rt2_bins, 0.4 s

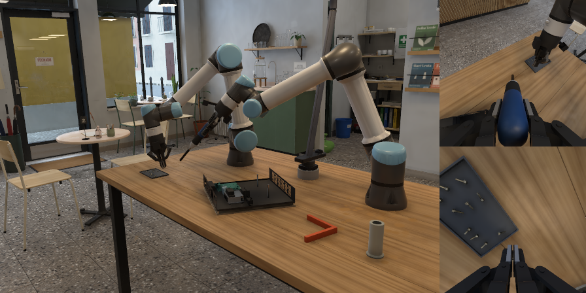R 494 -513 69, -13 15 -98, -77 60 19, 2. L 411 -251 259, 43 -50 -75, -64 -76 14, 32. Camera 1423 1109 567, -61 -76 -22, -78 63 -3

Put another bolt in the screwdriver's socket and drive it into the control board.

0 134 166 140 170 117 218 255 128 128 128 128 128 128 255
